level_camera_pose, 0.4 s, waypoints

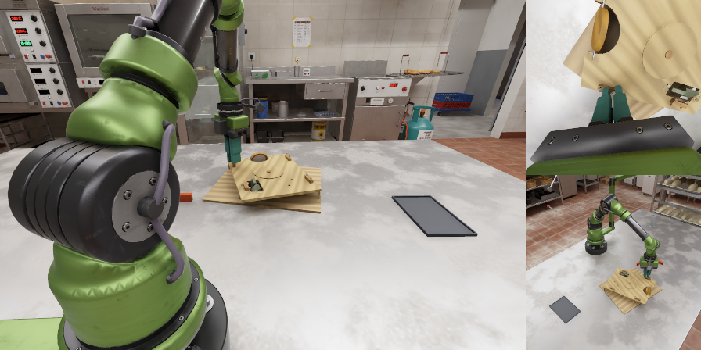R -86 250 650, 0 100 0, 66 0 -75, 9. Camera 314, -1 43 90, 100 1 0
R479563413500600500566500425009

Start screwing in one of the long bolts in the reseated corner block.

R478562413500600500566500425010
